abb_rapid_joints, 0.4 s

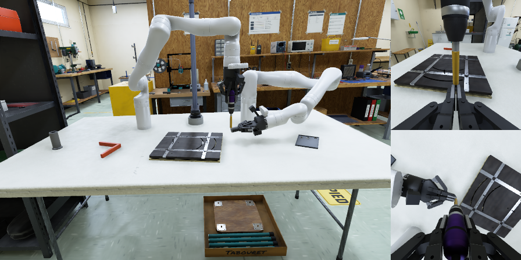R joints 39 53 -57 57 42 88 116, 356 183 229, 0 0 -100, 34 -94 0, 31. L joints -72 92 -58 120 5 37 117, 356 207 73, 1 -98 -22, -100 -1 0, 2. Camera 1373 41 430, -94 -3 -33, -2 100 -4
T_ROB_R: MoveAbsJ [38.5,52.8,-57.2,57.4,42.2,87.8,115.9], vmax, fine, tool0;
T_ROB_R: g_MoveTo 30.9;
T_ROB_L: MoveAbsJ [-72.3,92.2,-57.8,119.9,5.3,37.1,117.0], vmax, fine, tool0;
T_ROB_L: g_MoveTo 1.6;

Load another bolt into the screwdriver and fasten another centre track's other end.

T_ROB_R: MoveAbsJ [38.6,52.6,-57.3,57.1,42.1,88.0,116.0], vmax, fine, tool0;
T_ROB_R: g_MoveTo 21.1;
T_ROB_L: MoveAbsJ [-72.6,92.1,-57.8,119.7,5.3,37.7,117.0], vmax, fine, tool0;
T_ROB_L: g_MoveTo 16.6;
